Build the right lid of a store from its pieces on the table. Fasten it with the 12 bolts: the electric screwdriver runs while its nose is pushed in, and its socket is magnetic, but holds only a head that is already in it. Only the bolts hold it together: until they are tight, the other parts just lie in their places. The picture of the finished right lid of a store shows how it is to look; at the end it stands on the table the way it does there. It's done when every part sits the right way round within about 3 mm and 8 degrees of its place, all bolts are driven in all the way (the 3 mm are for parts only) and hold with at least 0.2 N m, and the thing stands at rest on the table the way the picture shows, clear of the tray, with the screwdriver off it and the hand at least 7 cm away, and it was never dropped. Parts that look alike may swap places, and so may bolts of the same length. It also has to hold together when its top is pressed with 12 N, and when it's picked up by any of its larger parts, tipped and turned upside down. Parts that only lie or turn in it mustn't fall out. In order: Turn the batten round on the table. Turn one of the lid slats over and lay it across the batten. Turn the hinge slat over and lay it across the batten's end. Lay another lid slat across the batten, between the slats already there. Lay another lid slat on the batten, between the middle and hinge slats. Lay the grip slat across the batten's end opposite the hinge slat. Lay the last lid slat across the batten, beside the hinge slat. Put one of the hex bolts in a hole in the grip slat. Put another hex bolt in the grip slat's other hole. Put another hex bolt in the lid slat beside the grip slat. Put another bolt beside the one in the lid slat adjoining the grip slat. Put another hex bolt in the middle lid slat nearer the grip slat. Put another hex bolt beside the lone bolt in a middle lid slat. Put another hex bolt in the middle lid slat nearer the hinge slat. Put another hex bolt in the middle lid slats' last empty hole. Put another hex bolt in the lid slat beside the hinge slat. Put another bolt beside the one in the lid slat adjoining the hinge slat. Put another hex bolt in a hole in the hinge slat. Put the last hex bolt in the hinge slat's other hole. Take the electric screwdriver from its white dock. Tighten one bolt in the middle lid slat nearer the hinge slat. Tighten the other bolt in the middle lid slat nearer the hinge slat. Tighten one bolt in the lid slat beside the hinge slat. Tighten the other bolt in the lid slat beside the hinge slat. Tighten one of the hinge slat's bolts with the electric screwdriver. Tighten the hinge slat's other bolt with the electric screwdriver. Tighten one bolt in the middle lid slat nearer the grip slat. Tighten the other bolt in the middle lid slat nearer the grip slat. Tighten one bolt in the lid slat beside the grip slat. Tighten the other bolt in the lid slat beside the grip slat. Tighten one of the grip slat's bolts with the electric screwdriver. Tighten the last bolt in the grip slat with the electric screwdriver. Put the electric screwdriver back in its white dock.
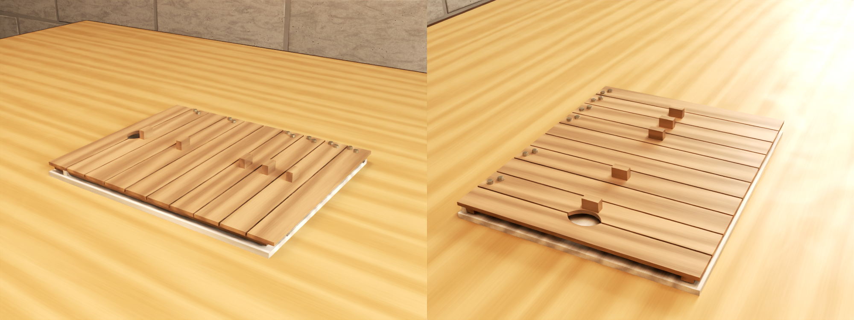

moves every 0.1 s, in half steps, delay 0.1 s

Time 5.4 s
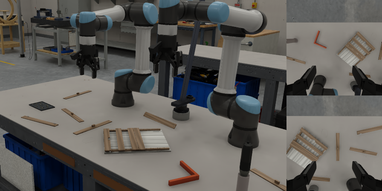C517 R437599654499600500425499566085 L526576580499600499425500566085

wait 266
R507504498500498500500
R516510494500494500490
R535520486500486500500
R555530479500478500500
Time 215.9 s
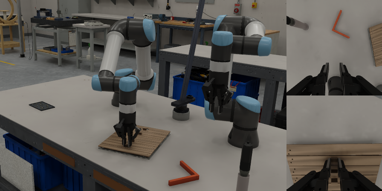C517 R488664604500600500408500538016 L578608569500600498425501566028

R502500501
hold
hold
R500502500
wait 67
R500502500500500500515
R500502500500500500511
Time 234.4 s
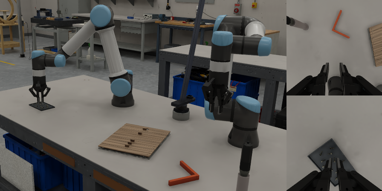C517 R349662742501600496402500481010 L578608569500600498425501566028

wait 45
R499502504
R497508510500498500500
R495516517500496500500
R494524523500494500500
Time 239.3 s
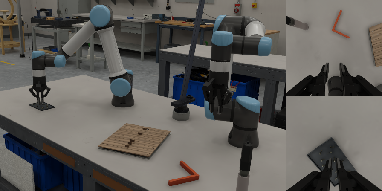C517 R348663744501600496402500480010 L578608569500600498425501566028

R494524523500494500500
R496518514
R499510504
R502508501
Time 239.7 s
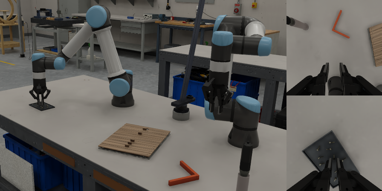C517 R348667747501600495403500477010 L578608569500600498425501566028

R502508501
R500508500
R500506500
R500504500
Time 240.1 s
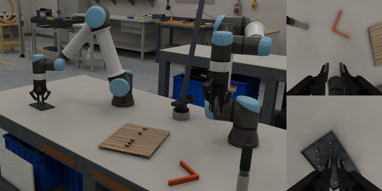C517 R348669747501600496403500477010 L578608569500600498425501566028

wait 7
R500504500500500500489
hold
hold
hold
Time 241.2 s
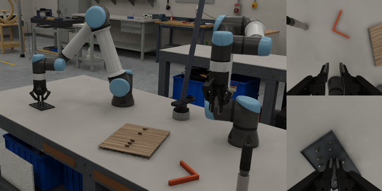C517 R348669747501600496403500477006 L578608569500600498425501566028

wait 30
R502502501
R502492501
R504480499
R512466493499502498500
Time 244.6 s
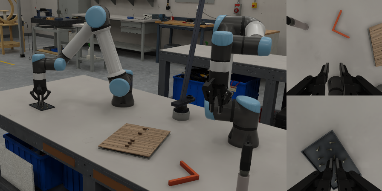C517 R348667747501600496403500477006 L578608569500600498425501566028

R527458484497504495500
R548462473496506491500
R570470462493510486500
R579480457492512483500
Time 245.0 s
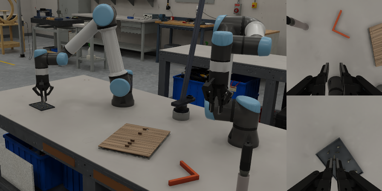C517 R356660743505600493402503481006 L578608569500600498425501566028

R585484452492512482500
R585488450495512480500
R587490450497512481500
R589490451497512481500
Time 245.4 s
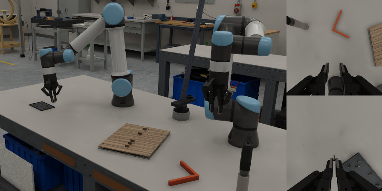C517 R377656731517598487402516491006 L578608569500600498425501566028

R591490451499512479500
R589490451502512478500
R587490452502512478500
R589490451504514478500
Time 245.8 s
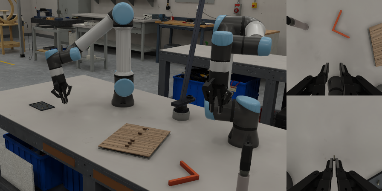C517 R396654720530594486405530500006 L578608569500600498425501566028

R594492450506514477500
R591492451508512477500
R591492451508512477500
R591492451510512478500
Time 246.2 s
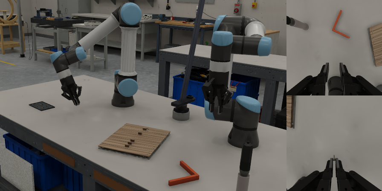C517 R416653710543589488411544511006 L578608569500600498425501566028

R589494451512512478500
R589494451514512479500
R591494451516512479500
R589494451518512480500
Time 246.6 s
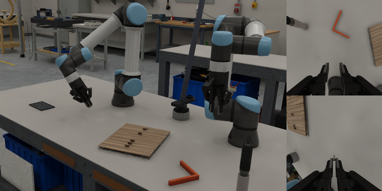C517 R435651699555583493420555524006 L578608569500600498425501566028

R589494451518512480500
R589496453519510482500
R589496453521510483500
R587498450523512483500
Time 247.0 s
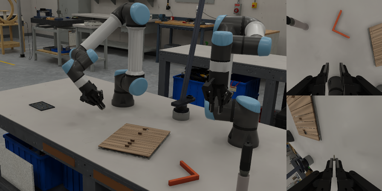C517 R452650690563577499428559537006 L578608569500600498425501566028

R589498451523512481500
R589498453525510484500
R589500453526508486500
R591502453528508487500
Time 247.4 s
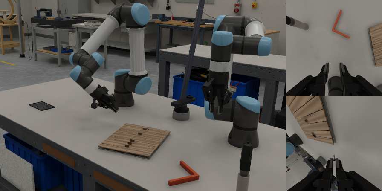C517 R474650678572568510439557555006 L578608569500600498425501566028

R589504453528510489500
R589504451530510489500
R585502452532508490500
R585502452533506492500
